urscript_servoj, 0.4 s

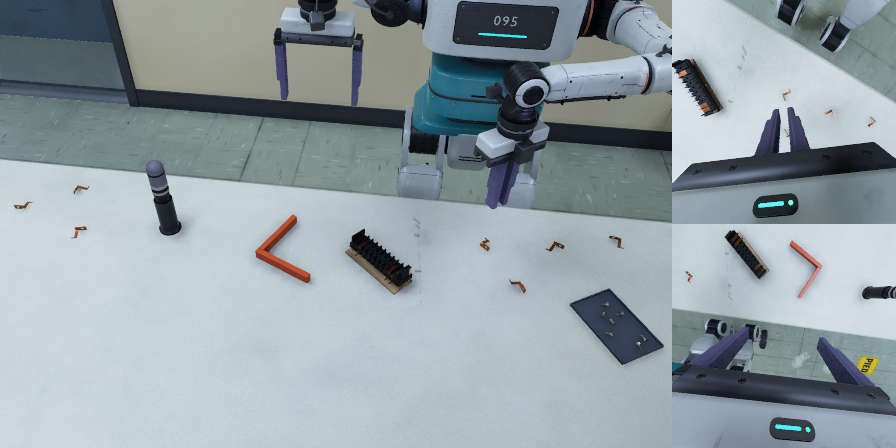R joints -10 122 29 109 -55 94 -149, 362 -357 288, 0 0 -100, 0 -100 0, 128. L joints 100 13 -93 87 -80 90 -71, 457 9 143, 0 0 -100, -58 81 0, 14. Torso joints 282. Base. Camera 1391 -180 961, -70 -10 -70, -14 99 0
servoj([-0.1796, 2.1300, 0.5125, 1.8979, -0.9555, 1.6423, -2.5934]) # right
rq_move(0) # right
servoj([1.7415, 0.2289, -1.6184, 1.5130, -1.4023, 1.5716, -1.2364]) # left
rq_move(226) # left
set_torso([0.282])
set_base([0.000, 0.000, 0.0000])

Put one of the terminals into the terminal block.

servoj([1.6349, 0.2556, -1.7052, 1.5323, -1.5088, 1.4569, -1.0142]) # left
